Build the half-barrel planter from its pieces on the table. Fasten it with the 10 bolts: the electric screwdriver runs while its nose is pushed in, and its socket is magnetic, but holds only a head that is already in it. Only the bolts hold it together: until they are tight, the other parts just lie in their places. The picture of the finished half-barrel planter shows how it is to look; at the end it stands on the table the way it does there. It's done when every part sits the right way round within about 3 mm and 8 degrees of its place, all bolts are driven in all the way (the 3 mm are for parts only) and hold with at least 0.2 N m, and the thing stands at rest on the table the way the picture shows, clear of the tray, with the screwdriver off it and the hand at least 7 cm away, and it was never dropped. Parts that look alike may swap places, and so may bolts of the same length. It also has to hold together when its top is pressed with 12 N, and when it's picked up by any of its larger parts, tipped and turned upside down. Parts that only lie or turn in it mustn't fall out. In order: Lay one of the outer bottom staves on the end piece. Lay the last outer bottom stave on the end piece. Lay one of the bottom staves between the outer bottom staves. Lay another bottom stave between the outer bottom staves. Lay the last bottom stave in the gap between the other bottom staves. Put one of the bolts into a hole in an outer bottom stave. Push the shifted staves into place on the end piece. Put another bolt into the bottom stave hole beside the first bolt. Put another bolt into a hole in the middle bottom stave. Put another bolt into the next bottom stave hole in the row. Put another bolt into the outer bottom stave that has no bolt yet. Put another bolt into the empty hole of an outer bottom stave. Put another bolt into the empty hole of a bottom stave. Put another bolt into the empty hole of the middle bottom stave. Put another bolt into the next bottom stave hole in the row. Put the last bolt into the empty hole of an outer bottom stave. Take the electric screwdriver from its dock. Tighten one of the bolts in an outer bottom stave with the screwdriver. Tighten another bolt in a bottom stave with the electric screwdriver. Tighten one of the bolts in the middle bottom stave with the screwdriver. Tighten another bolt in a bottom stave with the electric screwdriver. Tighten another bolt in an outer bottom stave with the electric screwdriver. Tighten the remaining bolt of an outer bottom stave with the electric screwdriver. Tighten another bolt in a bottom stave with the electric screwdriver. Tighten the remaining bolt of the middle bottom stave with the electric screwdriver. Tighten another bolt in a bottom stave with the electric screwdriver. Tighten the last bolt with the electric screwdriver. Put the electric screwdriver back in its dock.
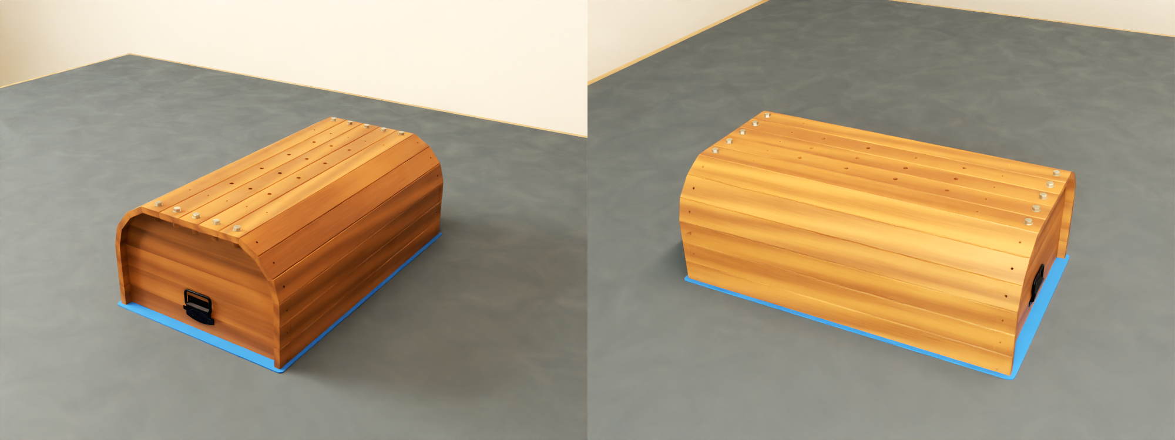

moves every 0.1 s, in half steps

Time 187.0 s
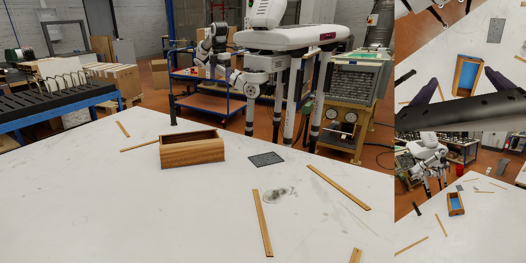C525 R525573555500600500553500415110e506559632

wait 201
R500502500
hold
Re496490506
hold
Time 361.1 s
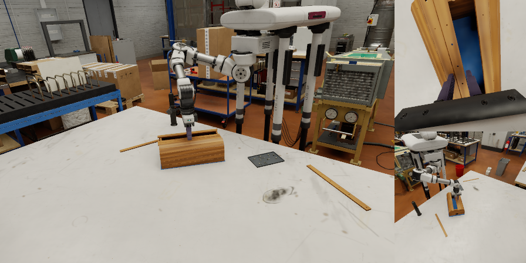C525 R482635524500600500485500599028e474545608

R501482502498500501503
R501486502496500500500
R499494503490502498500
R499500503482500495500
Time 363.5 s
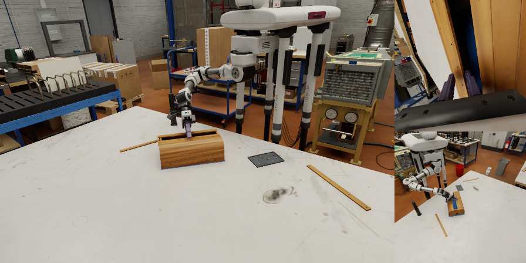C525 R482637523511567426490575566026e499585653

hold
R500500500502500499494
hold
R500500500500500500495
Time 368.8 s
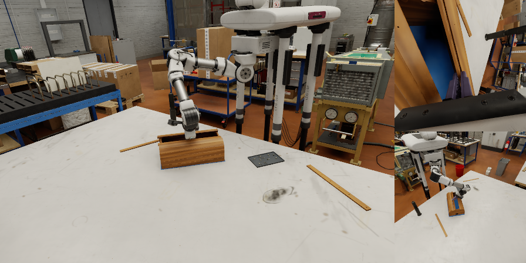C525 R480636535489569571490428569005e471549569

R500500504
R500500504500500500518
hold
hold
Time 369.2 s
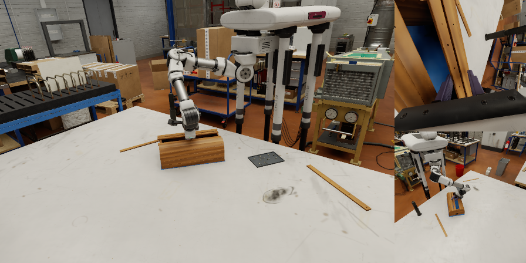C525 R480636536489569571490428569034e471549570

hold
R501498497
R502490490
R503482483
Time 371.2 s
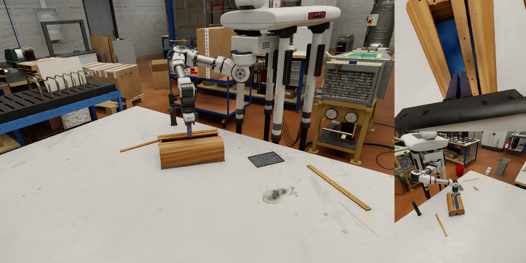C525 R483636527500600500485500599005e474550612

R500518509500500500497
R499506512
R498500510
R499500507
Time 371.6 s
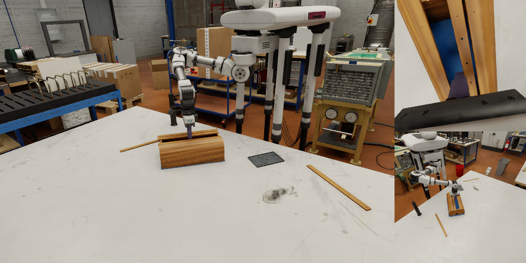C525 R482638529500600500485500599000e474551614

hold
hold
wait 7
R499500503
R498500505
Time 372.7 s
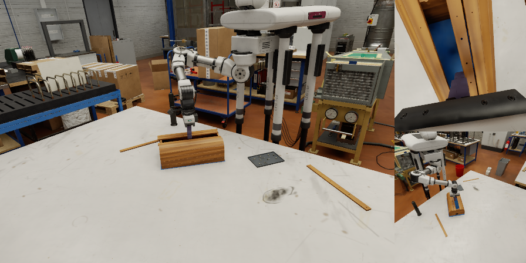C525 R482638529500600500485500599000e474551614

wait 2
R501500502
hold
R499500503
hold
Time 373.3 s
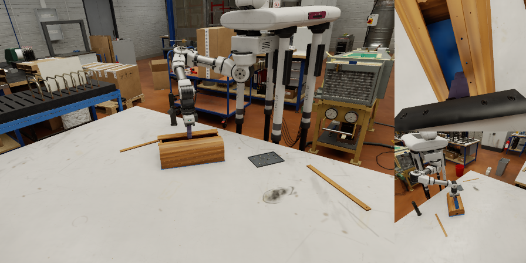C525 R482638530500600500485500599000e475551615

R499500503
R500500500
hold
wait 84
R499490498
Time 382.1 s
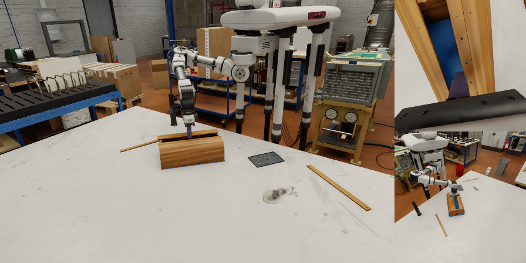C525 R482638530500600500485500599000e475551615

R499478494500500500540
R497462495500496500540
R496452500498492501540
R492450511499482503540
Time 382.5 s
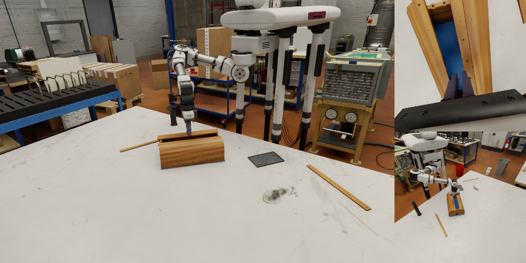C525 R482631529499600500482500598018e476547616

R488456517498468505540
R483466524499454507500
R479476530499446507500
R477486536500440509500
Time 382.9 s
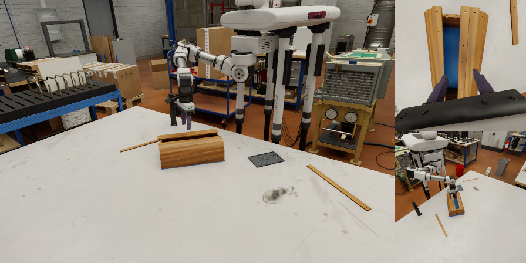C525 R478624534495600498455500589058e480544623

R477490536501438511500
R477494536501438511500
R476498534501438511500
R477502536502438513500
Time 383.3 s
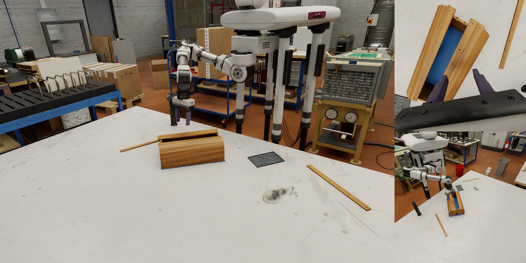C525 R473622541489599495421495561058e485545632

R477504536504438513500
R477506536506438513500
R476508534506438513500
R476510534506438513500
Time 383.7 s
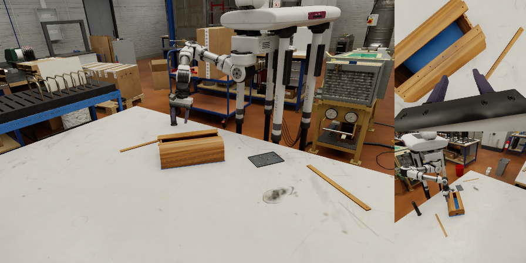C525 R469623548483598492403485521058e490546641

R477512536507440514500
R475514536508440516500
R475516536510440515500
R477516536510440515500
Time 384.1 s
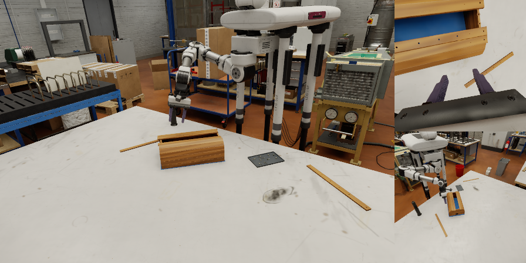C525 R464626555477597489406475478058e496548648

R476518534510440515500
R477520536512440516500
R477520536513440518500
R477522536513440518500
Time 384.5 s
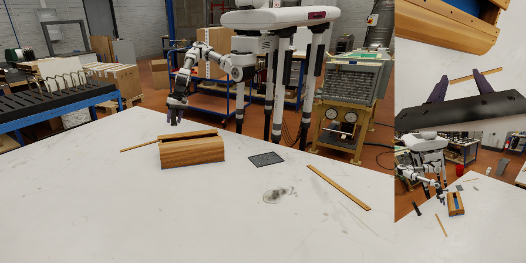C525 R460630562472595485427469439058e503549654

R476524534513442518500
R475528535516442519500
R475528535516442519500
R475530536517442521500
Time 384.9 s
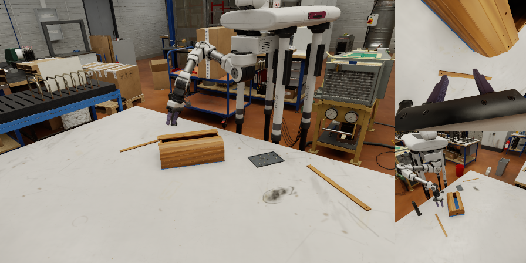C525 R455636569466592482463470412058e508549658

R475532536517444521500
R479538535519444520500
R478540533519444522500
R478542533519446522500
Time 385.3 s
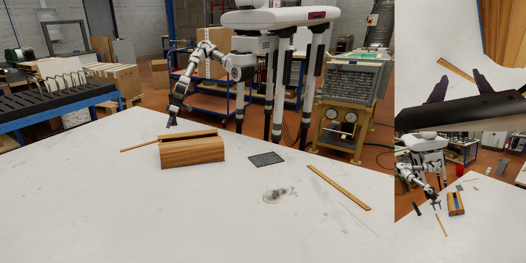C525 R450643576460589479506479402058e511549660

R480544532519448520500
R483548528518456518500
R485548523516464514500
R489542514512474510500
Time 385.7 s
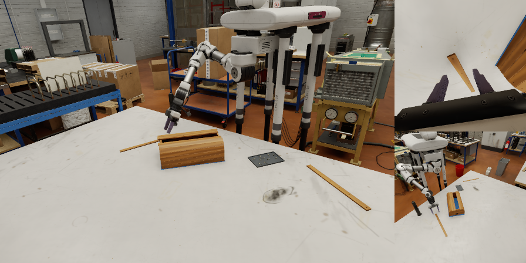C525 R447653582456587476539494408058e511551660

R492534511508482507500
R495524509504490505500
R496514506502494504500
R499508503501496502500
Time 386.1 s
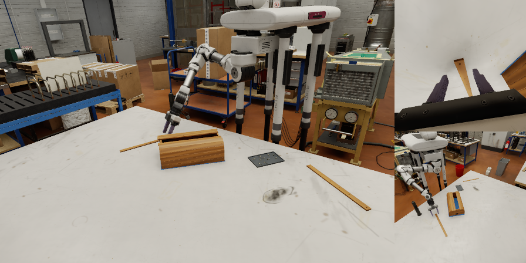C525 R446658584455586475548499412058e510554660

hold
hold
R498500501
hold
hold
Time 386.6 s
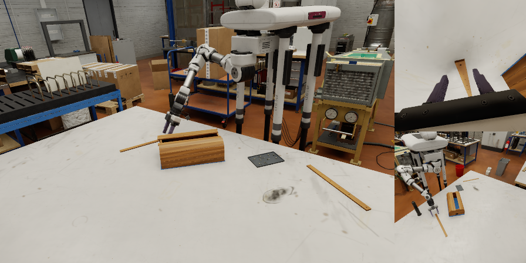C525 R445659584455586475548500412058e510554660

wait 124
R497500499502500499476
R489502492505500496500
R475504485507500488500e453478463
R457504476512500479500e434482446
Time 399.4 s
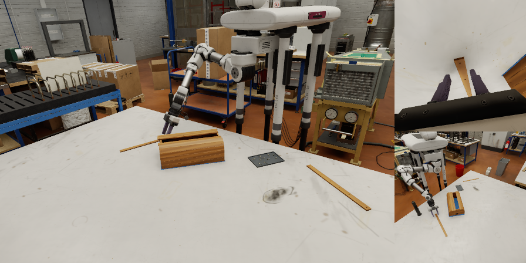C525 R443659583459588478548500412038e505552657

R445504469516500472500e426498436
R439504461518500469500e419510426
R437504457517500467500
R436502460517500467500
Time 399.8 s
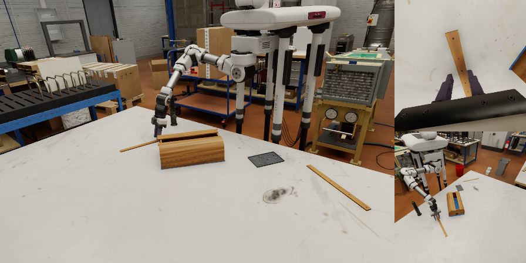C525 R431660576478597489548501412034e489553642

R442504464516502468500
R451500468514502473500
R464504475511500481500
R477508485508500489500
